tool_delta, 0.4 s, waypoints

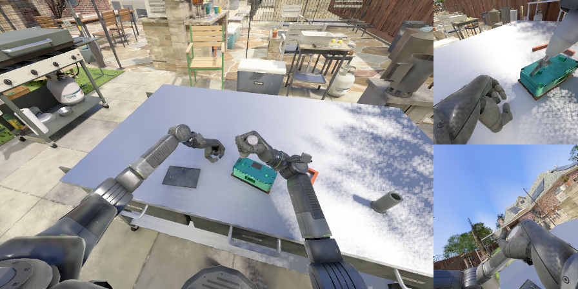R 44 358 348, -96 -7 -29, -21 -51 83, 0, tips 37 65 102, 19 34 73, 5 33 73, -9 28 70, -21 27 69. L 1 566 463, 36 87 -34, -69 0 -72, 1, tips 17 -35 106, 18 -59 108, 7 -43 74, -10 -40 66, -21 -39 60. Base. Head 14 41. Camera 596, -1 71 71, 100 1 0

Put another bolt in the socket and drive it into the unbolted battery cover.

R499499500500499500500t497508495i501511481m499509481r499514480l499511477 L500500500500499500499t500500500i500500500m500500500r500500500l500500500 B500500500 E499500
